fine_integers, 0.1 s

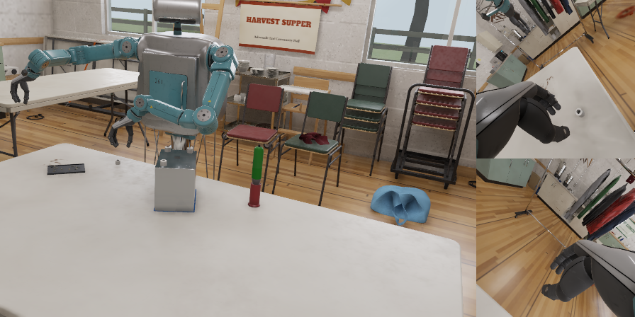R 395 -606 1000, 3 -2 -100, 4 -100 2, 33, tips 15 22 125, 21 71 125, 4 71 125. L 310 -109 866, -1 1 -100, -34 94 1, 36, tips 15 -21 125, 21 -73 126, 4 -72 126. Base. Camera 1742 1059 1459, -87 -37 -33, -42 91 7
39507,-60633,99950,31186,663,534,3349,1458,2216,12455,2084,7054,12541,401,7077,12544,30992,-10918,86600,5442,-30856,-121,3632,1468,-2113,12462,2145,-7260,12559,401,-7230,12556,0,0,0

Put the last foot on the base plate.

39513,-60646,99939,31195,661,543,3339,1468,2227,12457,2080,7047,12543,405,7052,12545,29900,-14234,85100,4226,-31049,-126,3644,1492,-2126,12462,2141,-7218,12555,404,-7236,12552,0,-1,0
